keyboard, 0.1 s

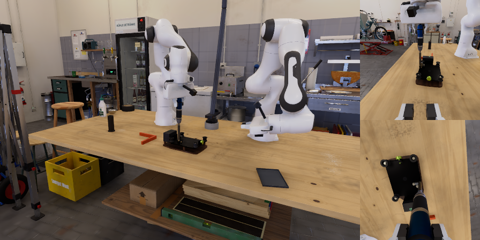R -4 214 1168, 1 100 -1, -67 0 -75, 30. L 303 292 1038, -91 15 38, 39 0 92, 16. Camera 1229, 0 25 97, 100 0 0

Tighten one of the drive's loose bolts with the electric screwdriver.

R> r6 w1 x30
